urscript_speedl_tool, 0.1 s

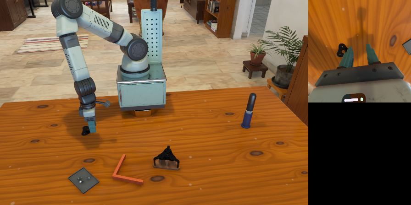R -304 733 915, 0 100 1, 20 0 -98, 40. Camera 817, -1 55 84, 100 1 0

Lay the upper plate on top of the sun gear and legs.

speedl(in_tool([-0.100, -0.172, 0.053, 0.02, 0.03, 0.27]), a=5)
rq_move(147)
